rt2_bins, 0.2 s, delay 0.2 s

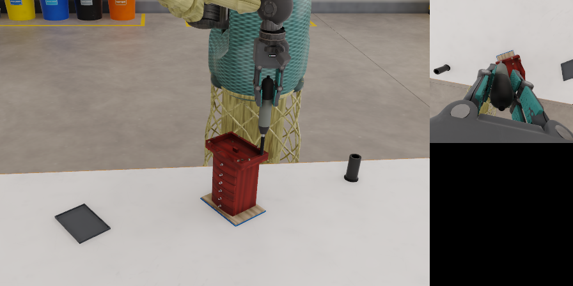R 708 -8 382, 1 0 -100, 10 -99 0, 30. Base. Camera 1823 -93 854, -87 -4 -49, -6 100 3

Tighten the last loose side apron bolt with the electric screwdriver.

0 128 128 128 128 128 128 255 128 128 128
